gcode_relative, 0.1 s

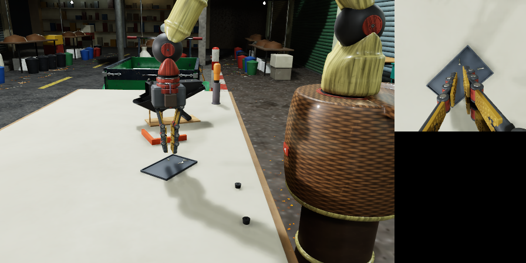R 565 78 60, 0 -1 -100, -96 -27 1, 12. Base. Camera 461 969 400, 2 -95 -31, -100 -3 1

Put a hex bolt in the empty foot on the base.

G91 G1 X0.0 Y0.0 Z0.0 A0.0 B-0.1 C0.2 S12.0
